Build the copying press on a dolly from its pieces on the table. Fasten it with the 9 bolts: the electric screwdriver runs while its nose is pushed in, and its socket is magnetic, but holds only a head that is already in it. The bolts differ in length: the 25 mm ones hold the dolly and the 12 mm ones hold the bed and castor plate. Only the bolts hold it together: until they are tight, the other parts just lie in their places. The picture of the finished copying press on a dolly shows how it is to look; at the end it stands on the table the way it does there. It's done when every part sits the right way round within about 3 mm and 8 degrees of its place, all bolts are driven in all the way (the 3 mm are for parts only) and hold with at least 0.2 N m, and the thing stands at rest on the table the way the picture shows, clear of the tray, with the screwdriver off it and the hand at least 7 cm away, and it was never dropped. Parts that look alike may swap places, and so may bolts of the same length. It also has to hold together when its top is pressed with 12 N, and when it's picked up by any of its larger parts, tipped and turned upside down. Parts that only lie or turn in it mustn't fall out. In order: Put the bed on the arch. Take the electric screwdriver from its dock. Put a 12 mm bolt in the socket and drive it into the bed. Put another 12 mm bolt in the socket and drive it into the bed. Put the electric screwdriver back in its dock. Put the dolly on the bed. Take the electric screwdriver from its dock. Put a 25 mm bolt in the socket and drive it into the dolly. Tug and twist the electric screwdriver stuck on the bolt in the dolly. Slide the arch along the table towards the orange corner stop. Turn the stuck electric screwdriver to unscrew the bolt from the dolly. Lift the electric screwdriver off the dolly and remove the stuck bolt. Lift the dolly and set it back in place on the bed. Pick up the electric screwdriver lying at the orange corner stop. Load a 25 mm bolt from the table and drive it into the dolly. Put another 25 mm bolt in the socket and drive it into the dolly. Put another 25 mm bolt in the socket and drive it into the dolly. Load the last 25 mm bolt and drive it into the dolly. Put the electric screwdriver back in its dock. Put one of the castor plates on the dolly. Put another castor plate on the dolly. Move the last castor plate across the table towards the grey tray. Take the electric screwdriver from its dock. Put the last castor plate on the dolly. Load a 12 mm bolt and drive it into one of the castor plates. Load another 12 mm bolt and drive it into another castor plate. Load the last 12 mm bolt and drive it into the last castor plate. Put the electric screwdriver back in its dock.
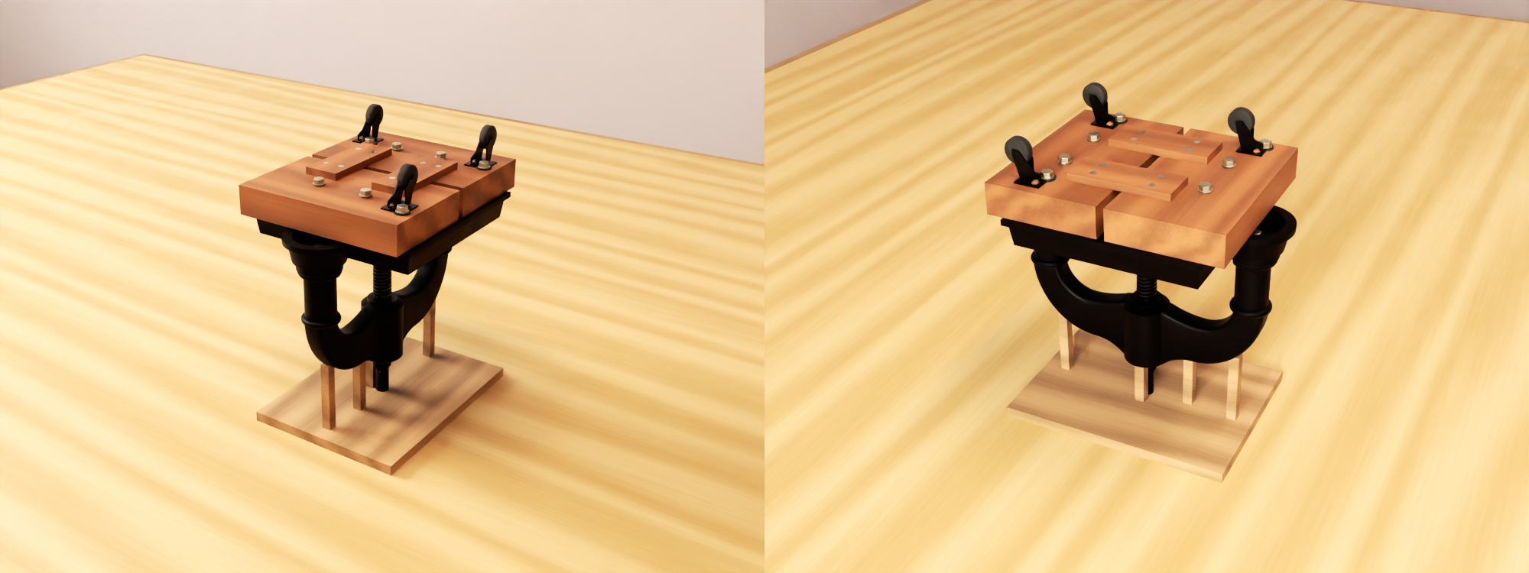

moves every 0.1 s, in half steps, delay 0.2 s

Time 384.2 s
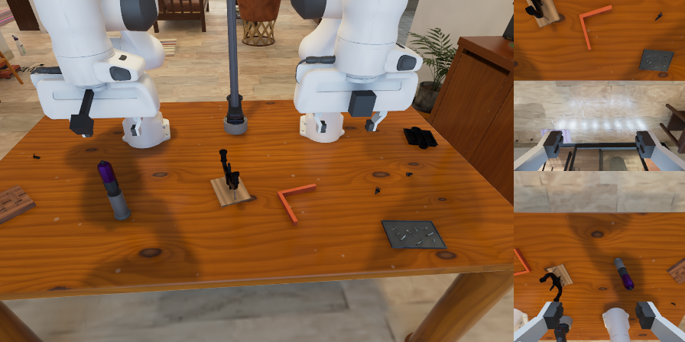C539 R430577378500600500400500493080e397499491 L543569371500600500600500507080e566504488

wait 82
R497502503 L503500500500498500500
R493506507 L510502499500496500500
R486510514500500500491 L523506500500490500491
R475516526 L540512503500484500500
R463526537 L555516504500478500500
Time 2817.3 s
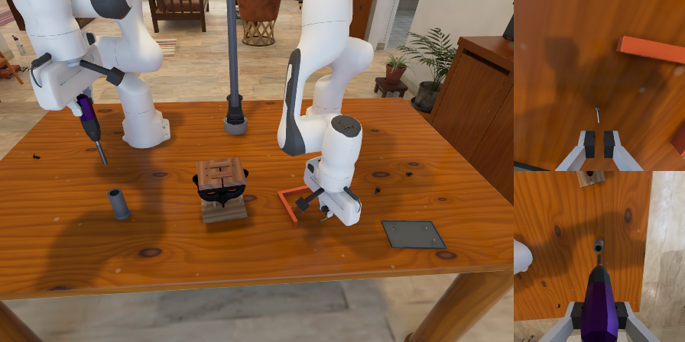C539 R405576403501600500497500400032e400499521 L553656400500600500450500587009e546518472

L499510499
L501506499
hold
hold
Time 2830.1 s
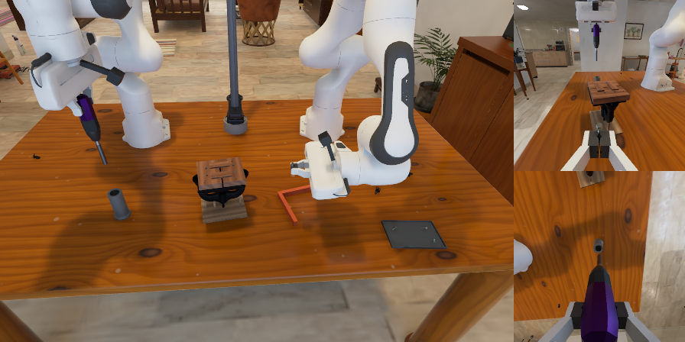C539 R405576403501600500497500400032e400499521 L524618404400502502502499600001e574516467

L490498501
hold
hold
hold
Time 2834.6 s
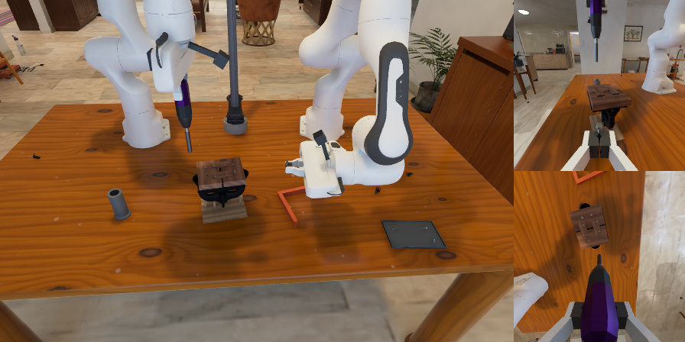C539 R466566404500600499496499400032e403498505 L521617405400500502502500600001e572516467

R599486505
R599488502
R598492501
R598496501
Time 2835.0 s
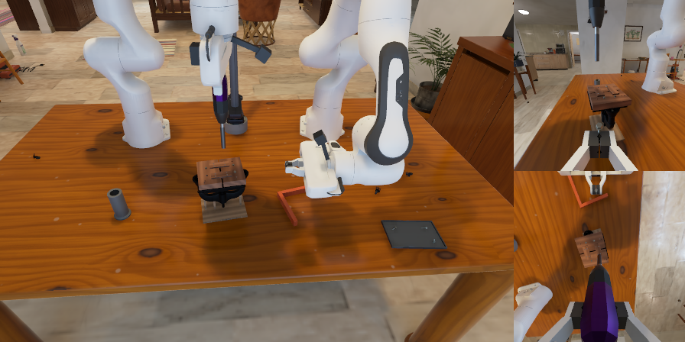C539 R487563405500600499496499400032e406500492 L521617405400500502502500600001e572516467

R596500502e525532421
R591508502
R579516500
R564522501
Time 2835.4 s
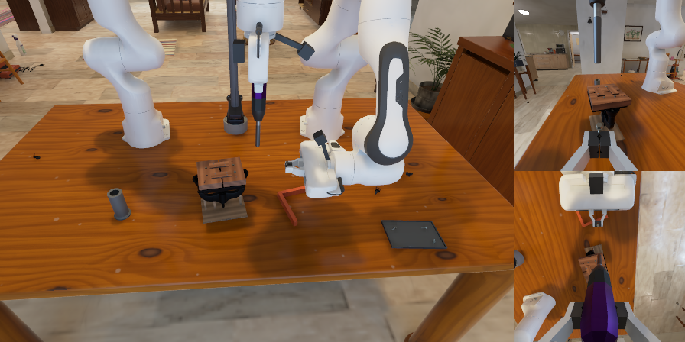C539 R505563405500600499496499400032e410505479 L521617405400500502502500600001e572516467

R547524501
R530520501
R516514501
R506506500
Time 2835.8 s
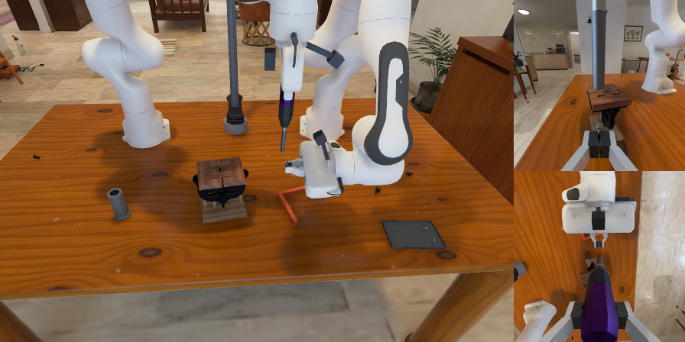C539 R519567405500600499496499400032e417512468 L521617405400500502502500600001e572516467

hold
hold
hold
hold
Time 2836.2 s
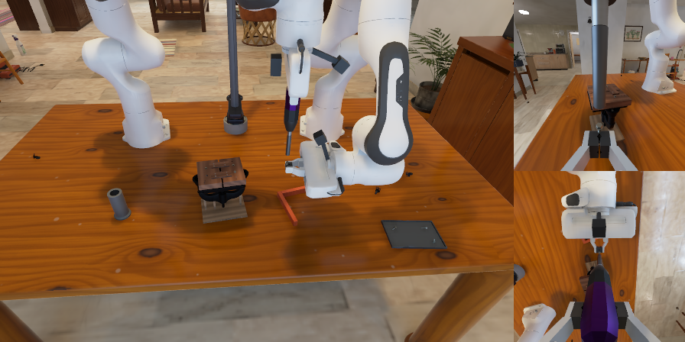C539 R521569405501600499497499400032e418513467 L521617405400500502502500600001e572516467

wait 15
L500500500500500500509
hold
hold
hold
hold
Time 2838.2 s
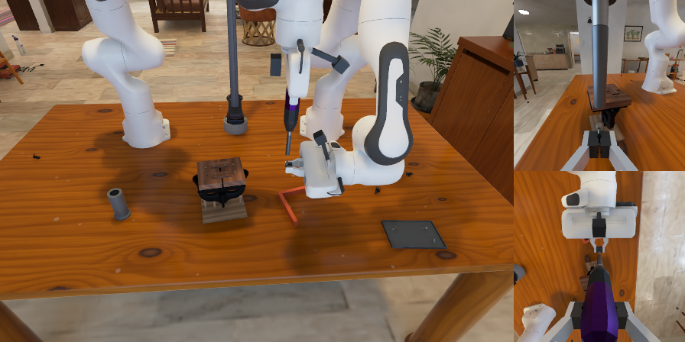C539 R521569405501600499497499400032e418513467 L521618405400500502502500600002e572516467

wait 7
R500502500
R500506500
R503514500
R503518500
R501520501
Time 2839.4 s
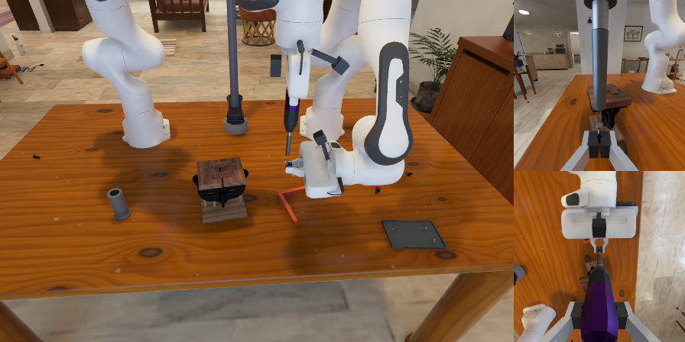C539 R521570405501600499497499400032e418513467 L521618405400500502502500600002e572516467

R499516501
R500512500
R500508500
R500508500
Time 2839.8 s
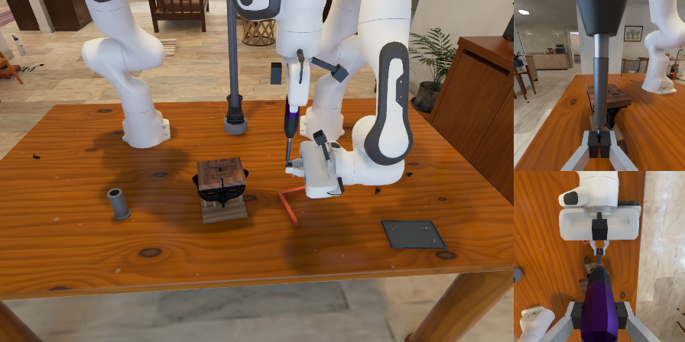C539 R522574406500600499497499400032e418513467 L521618405400500502502500600002e572516467

R500510500
R500514500 L499496499
R500514500 L499496499500500500509
R500512500 L500496500500500500497
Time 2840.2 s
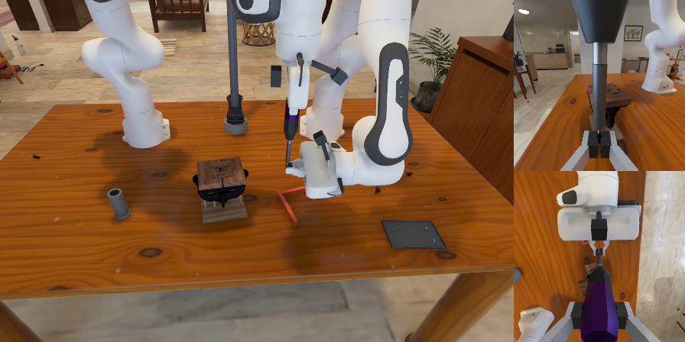C539 R522576405501600499497499400032e418513466 L521618405400500502502500600003e572516467

R499508499
hold
hold
R500500500 L499496499
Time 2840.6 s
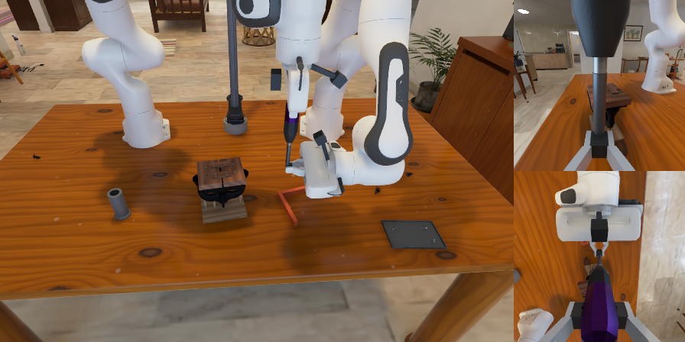C539 R522577405501600499497499400032e418514466 L521618405400500502502500600000e572516467

R500496500
R499496501
R499500501
hold
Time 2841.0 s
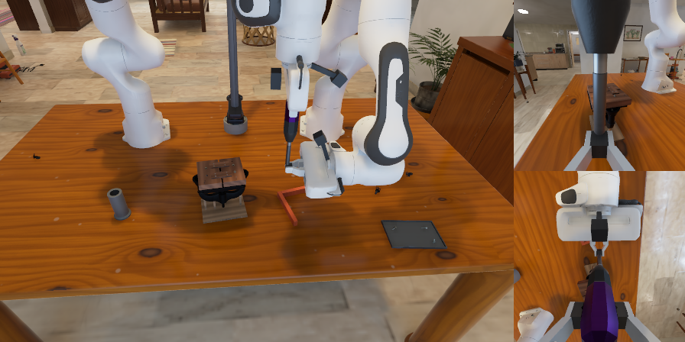C539 R522577405500600499497499400032e418513466 L521618405400500502502500600000e572516467

hold
hold
hold
hold
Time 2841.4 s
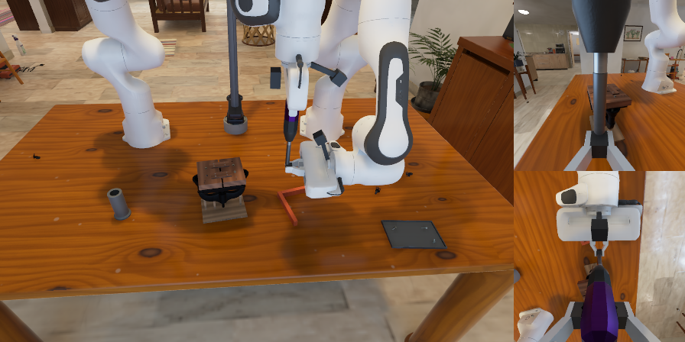C539 R522576405501600499497499400032e418513467 L521617405400500502502500600000e572516467

hold
hold
hold
hold
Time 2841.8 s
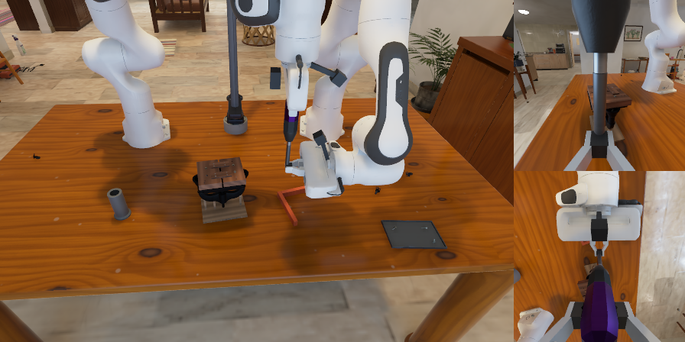C539 R522577405501600499497499400032e418513467 L521618405400500502502500600000e572516467

hold
hold
hold
hold
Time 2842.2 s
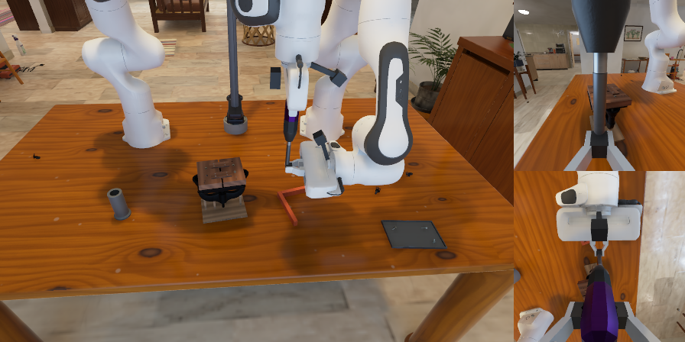C539 R522577405501600499497499400032e418513467 L521618405400500502502500600000e572516467

hold
hold
hold
hold
hold
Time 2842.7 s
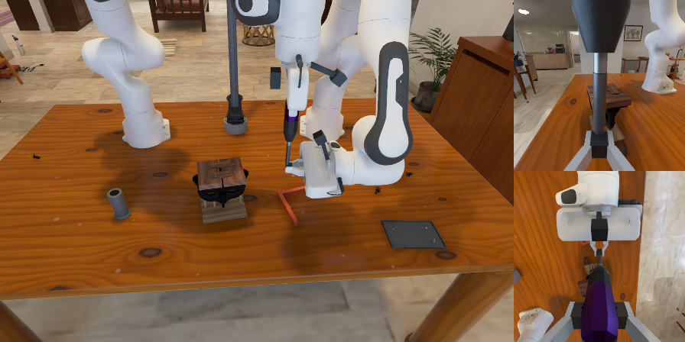C539 R522577405501600499497499400032e418513467 L521618405400500502502500600000e572516467

hold
hold
hold
hold
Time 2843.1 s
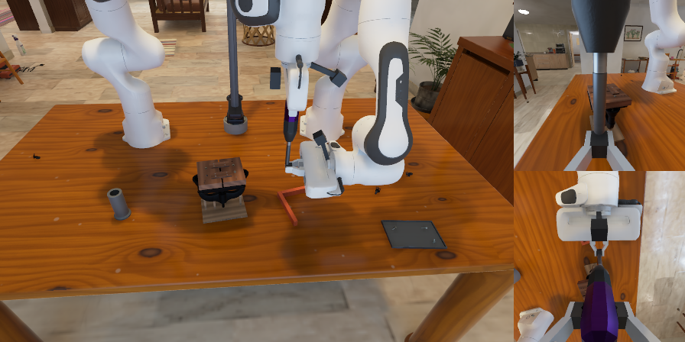C539 R522577405501600499497499400032e418513467 L521618405400500502502500600000e572516467

hold
hold
hold
hold
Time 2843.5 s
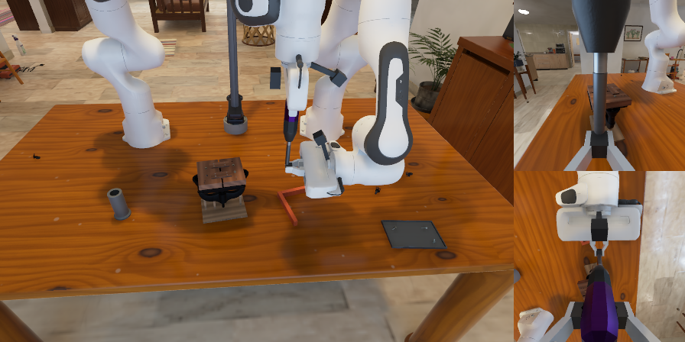C539 R522577405501600499497499400032e418513466 L521618405400500502502500600000e572516467

hold
hold
hold
hold
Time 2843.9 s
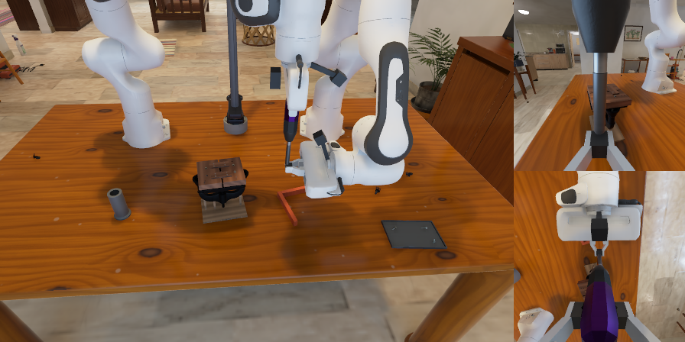C539 R522577405501600499497499400032e418513467 L521618405400500502502500600000e572516467

hold
hold
hold
hold
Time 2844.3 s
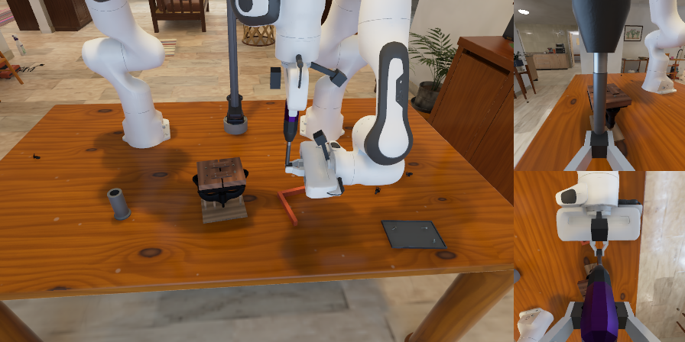C539 R522577405501600499497499400032e418513467 L521618405400500502502500600000e572516467

hold
hold
hold
hold
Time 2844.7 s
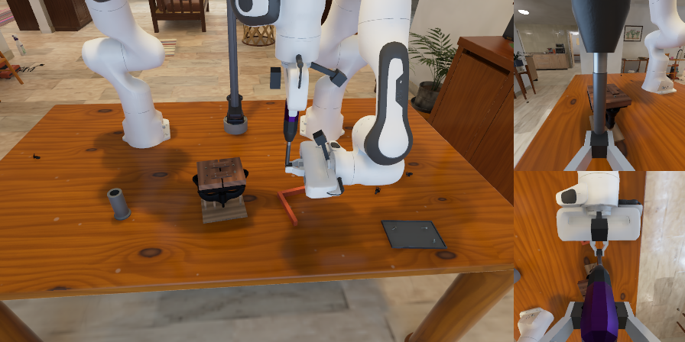C539 R522577405501600499497499400032e418513467 L521618405400500502502500600000e572516467

hold
hold
hold
hold
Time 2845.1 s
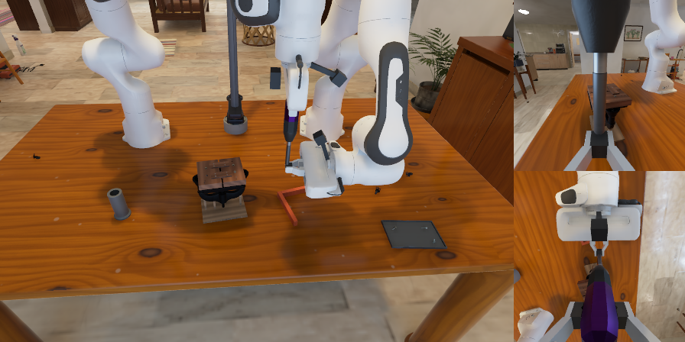C539 R522577405501600499497499400032e418513467 L521618405400500502502500600000e572516467

hold
hold
hold
hold
hold
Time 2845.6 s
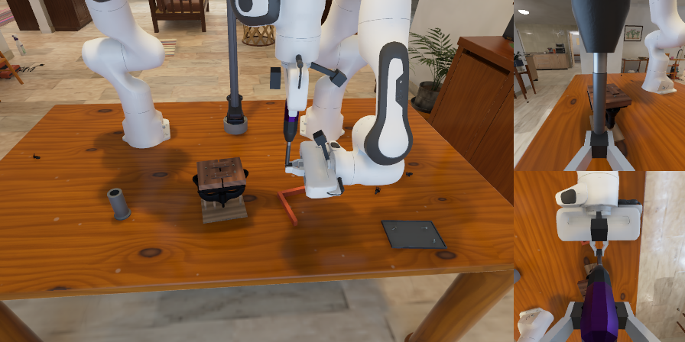C539 R522577405501600499497499400032e418513467 L521618405400500502502500600000e572516467

hold
hold
hold
hold
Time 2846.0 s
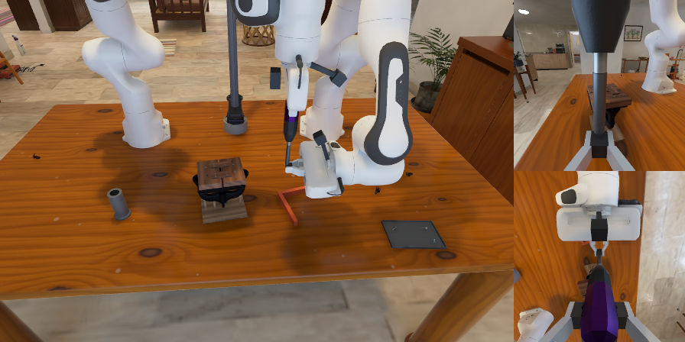C539 R522577405501600499497499400032e418513467 L521618405400500502502500600000e572516467

L500500500500500500515
R500498500
hold
hold
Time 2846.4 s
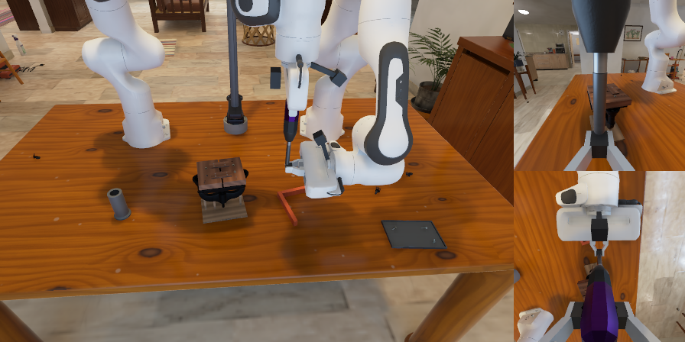C539 R522577406500600500497500400032e418513466 L521618405400500502502500600010e572516467

hold
hold
R500496500 L503500500
R500494500 L507502499
R496486499 L517504497501500499500
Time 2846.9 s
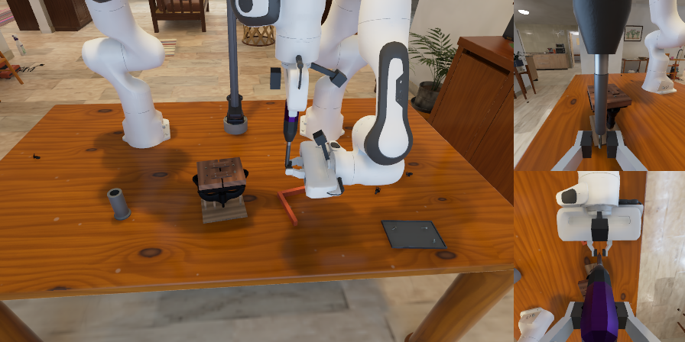C539 R522577405501600499497499400032e418513466 L521618405400500502502500600015e572516467

R487476499 L528508497503500497500
R473468499 L542510494506498491512
R458464500 L557514494510498487500
R441464500 L569514493513498482500
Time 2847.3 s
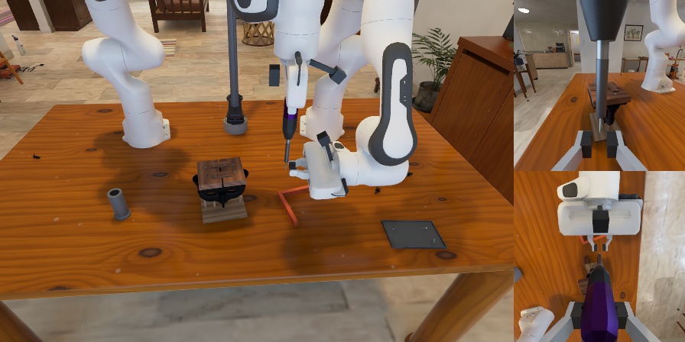C539 R520574405501600499497499400032e417512467 L524618404400501502502499600015e573517467

R422466499 L575516495517498474500
R408476499 L576516500520498472500
R402488502 L581518507521496470500
R401500501 L584518512520494469500
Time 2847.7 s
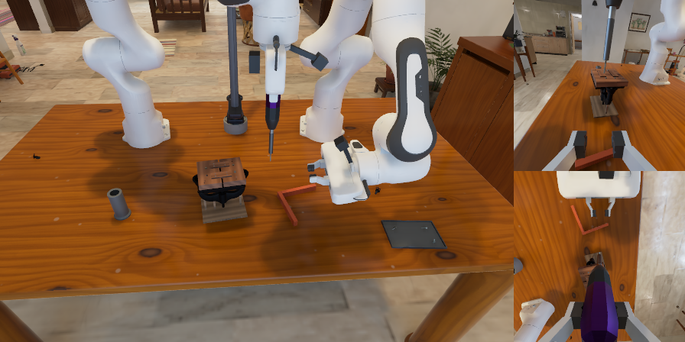C539 R506567405501600499497499400032e409504481 L540622403402517501499488599027e577515470

R404508501 L582516516520494469500
R409518501 L581516521520492469500
R415528500 L578516524518492467500
R426532500 L579516525518490467500
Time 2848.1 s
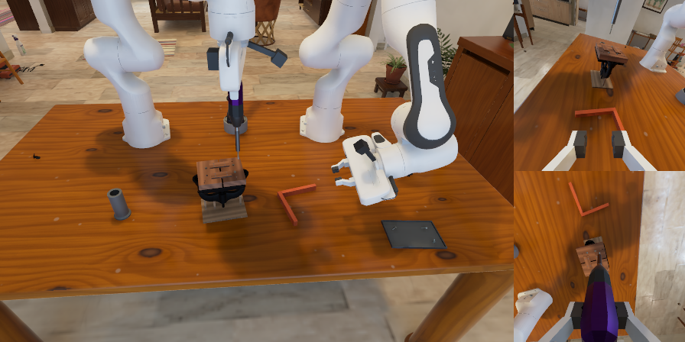C539 R487567405501600499497500400032e406500494 L556625405407536501492475596027e579512473

R443534500 L579518528518490467500
R460530500 L579518531517488469500
R476524499 L578518532517488469500
R492518500 L577520533515486467500
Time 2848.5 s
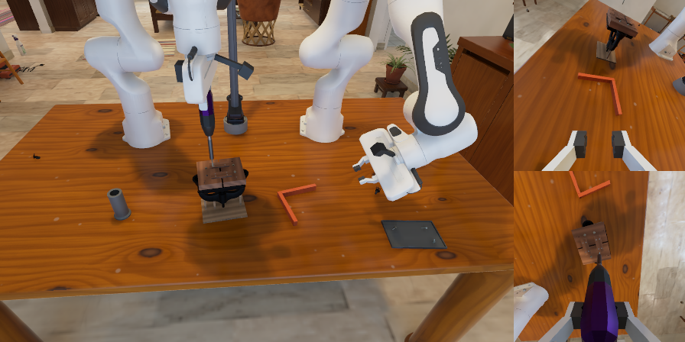C539 R472574406501600499497499400032e405499503 L574629411417556501477465591027e580509479

R499514499 L574520531514486469500
R500510500 L571520534514486469500
R500508500 L574522536514484469500
R501508501 L574522539513482467500
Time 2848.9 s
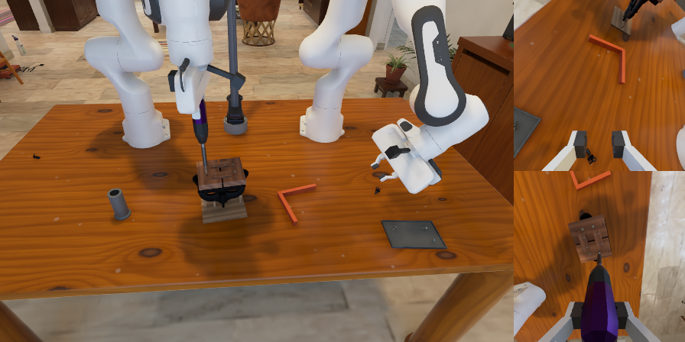C539 R468579405501600500497500400032e404499503 L592633418434575500458462582027e581506485

R501508501 L574524542513482467500
R500504500 L570522543510482467500
R500502500 L570526546510482467500
L567526546508482469500
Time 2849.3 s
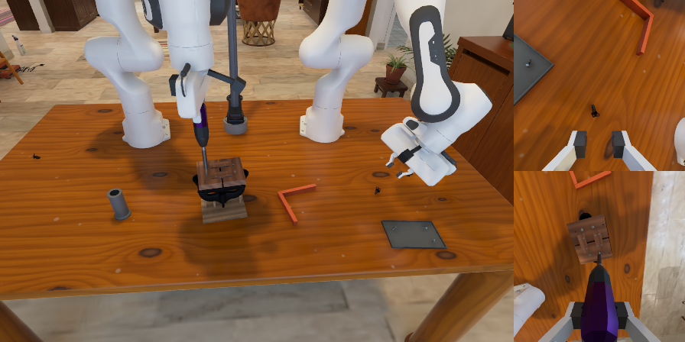C539 R468581406501600499497499400032e404499503 L606637426450587500441466573027e582505488

R500500500 L565528548508480469500
L560530551505480469500
L554534553504480467500
L546538553504480470500
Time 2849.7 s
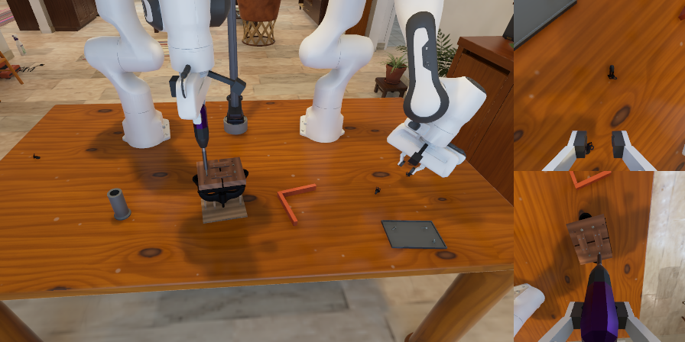C539 R468582406501600499497499400032e404499503 L621643436471596500424477561027e583504489

L534540548504482473500
L523540539503486477500
L511534531501490484500
L506526523501494490500
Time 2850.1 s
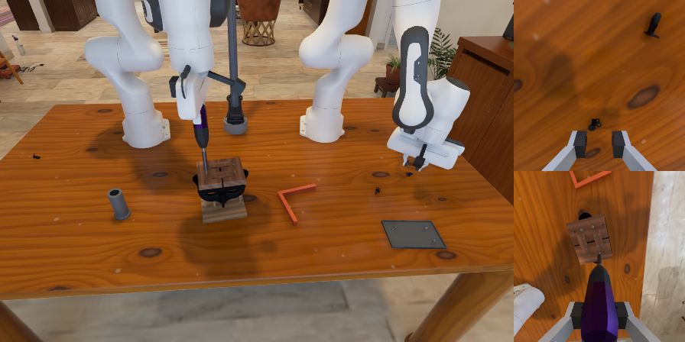C539 R468582405501600499497499400032e404499503 L632650447492600499413493548027e584506485

L501518510
L500512503
hold
hold
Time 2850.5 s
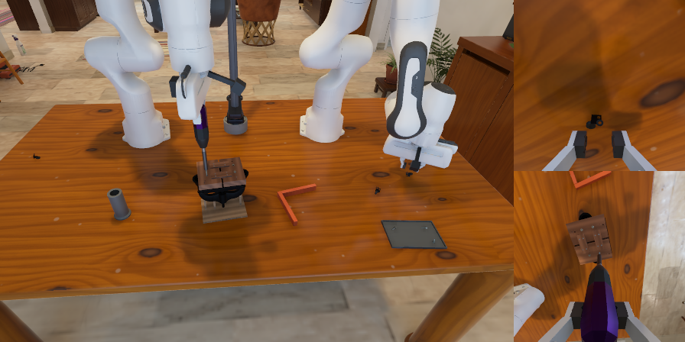C539 R468582405501600499497499400032e404499503 L633656451500600500410500544027e585510479

hold
hold
hold
hold
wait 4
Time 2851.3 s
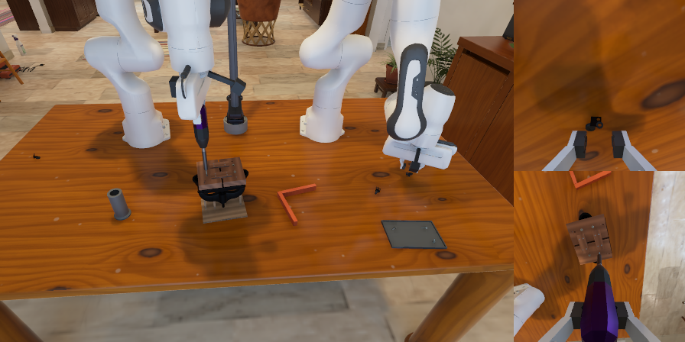C539 R468582405501600499497499400032e404499503 L633656451500600500410500544027e585510479

hold
hold
hold
hold
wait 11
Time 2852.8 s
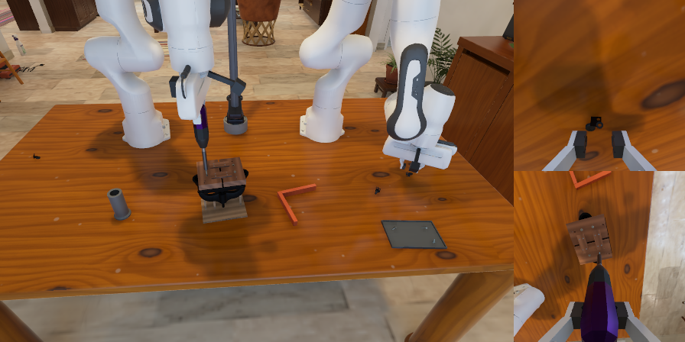C539 R468582405501600499497499400032e404499503 L633656451500600500410500544027e585510479

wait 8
R500500500 L499500499
R500506500 L499504496500504500500
R503512500 L500510492499506499500e500510486
R503514500 L501516490499506499500
